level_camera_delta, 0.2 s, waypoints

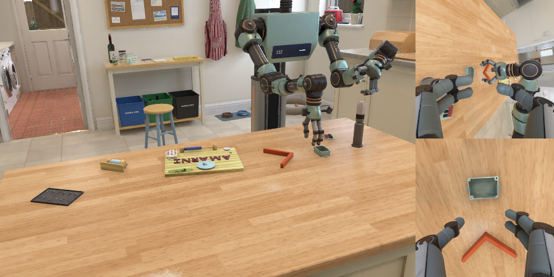R 414 541 1455, -1 100 0, 20 0 -98, 72, tips 0 -45 145, 12 44 147, -12 44 146. L 629 352 1530, -63 57 -52, -65 -76 -4, 37, tips 0 28 130, 12 -26 131, -12 -26 131. Base. Camera 617, -1 34 94, 100 4 0

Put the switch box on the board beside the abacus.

R500509500500500500501t500500500m500500500 L500500500500500500501t500500500i500500500m500500500
